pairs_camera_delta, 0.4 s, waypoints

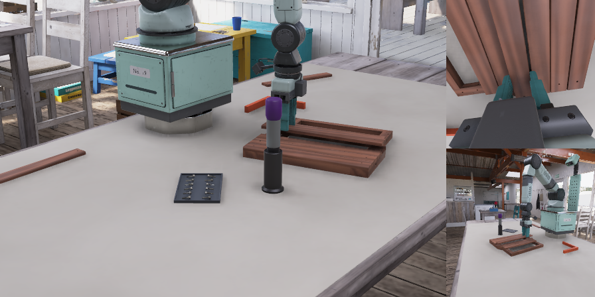R 160 -64 1700, 1 94 35, -45 31 -83, 34. Camera 583, -1 -94 -34

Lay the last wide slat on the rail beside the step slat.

position x=+0 y=+7 z=-1 rotation rx=+0.0 ry=+1.0 rz=-0.2 grip=-10
